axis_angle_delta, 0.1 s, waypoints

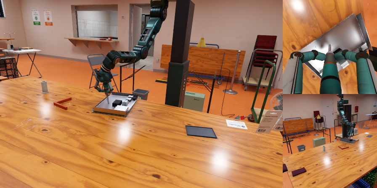R 237 452 114, 7 -27 -96, -77 -63 12, 24, tips 0 -20 136, 18 10 136, -17 10 136. Base. Camera -408 1351 494, 38 -86 -34, -91 -42 5

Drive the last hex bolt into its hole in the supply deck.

position: 0.0 -0.4 0.1; rotation: 0.96 0.00 0.27 0.2; gripper: 0.9; thumb: 0.0 0.9 -0.5; index: -2.5 -0.9 -2.1; middle: 2.4 -0.8 -1.9
base: -0.1 0.0 0.0
